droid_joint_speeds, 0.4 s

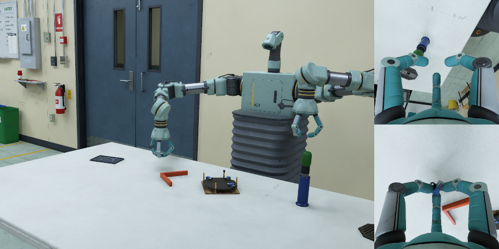R joints 80 57 -94 96 -125 94 102, 494 -356 58, 0 0 -100, 1 100 0, 15, tips 0 -16 132, 18 10 132, -9 5 131. L joints 107 58 -95 113 -117 117 -117, 437 302 251, 0 0 -100, -68 -73 0, 36, tips 0 26 132, 23 -13 133, -22 -13 133. Torso joints 331. Base. Camera 1809 721 538, -80 -57 -18, -58 81 3

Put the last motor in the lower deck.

[0.03, -0.51, 0.03, -0.16, -0.06, 0.13, 0.42, 1.00, 0.000, 0.000, 0.000, 0.000, 0.000, 0.000, 0.000, 0.002, 0.000, -0.01, 0.00, 0.00, 0.00, 0.00, -0.01, 0.01, 0.75, 0.000, 0.000, 0.000, 0.000, 0.000, 0.000, 0.000, 0.000, 0.000, 0.004, 0.000, 0.000, 0.000]
